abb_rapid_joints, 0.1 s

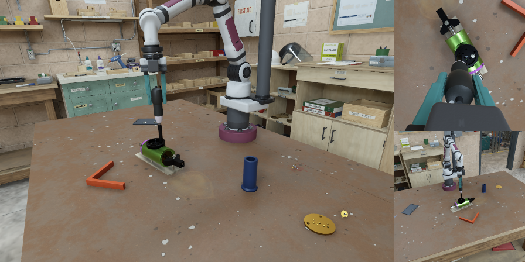R joints -5 18 97 -22 77 -81, 387 32 232, -1 -1 -100, 91 -42 0, 37. Camera 679 774 408, -48 -80 -35, -85 52 -3
MoveAbsJ [-5.1,18.3,96.6,-22.4,77.4,-81.4], vmax, fine, tool0;
g_MoveTo 37.4;

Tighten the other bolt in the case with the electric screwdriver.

MoveAbsJ [-5.0,18.5,97.1,-22.0,76.4,-81.1], vmax, fine, tool0;
g_MoveTo 27.3;
